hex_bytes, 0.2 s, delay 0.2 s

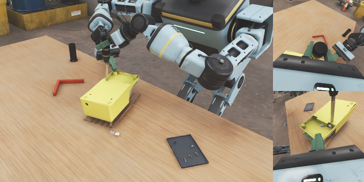R -102 529 1109, 37 49 -79, -90 -2 -43, 0. L -142 388 1025, -80 52 29, 34 0 94, 33. Base. Camera 656, 0 51 86, 100 0 0

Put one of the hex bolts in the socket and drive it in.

800800800800800800FFF800800800800800800FE5800800800
